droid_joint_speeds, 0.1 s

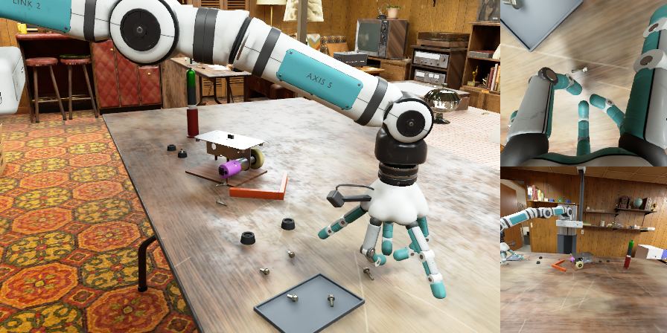R joints 29 93 21 0 66 -45, 707 -360 28, 0 0 -100, 96 27 0, 20, tips 0 -18 133, 113 -37 129, 10 14 132, -11 15 132, -112 -36 129. Torso joints 755. Base. Camera 230 -858 437, 38 86 -35, 92 -40 0

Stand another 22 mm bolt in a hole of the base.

[0.00, -0.10, 0.21, 0.00, -0.09, 0.08, 0.87, 0.000, 0.000, 0.000, 0.000, 0.000, 0.000, 0.000, 0.000, 0.000, 0.000, 0.000, 0.000, 0.000, 0.000, 0.000, 0.000, 0.000, 0.000, 0.00]
